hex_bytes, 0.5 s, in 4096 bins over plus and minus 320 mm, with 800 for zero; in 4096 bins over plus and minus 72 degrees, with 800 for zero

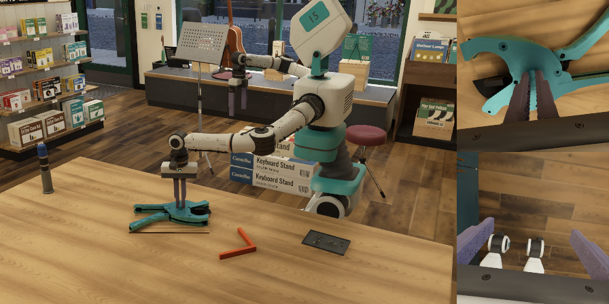R 56 632 2135, 0 100 0, 45 0 89, 128. L -171 811 1476, 0 100 -1, -100 0 0, 10. Base. Camera 868, 0 37 93, 100 -1 0

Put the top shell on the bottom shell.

80080080080080080000080080181E800800805FF1800800800
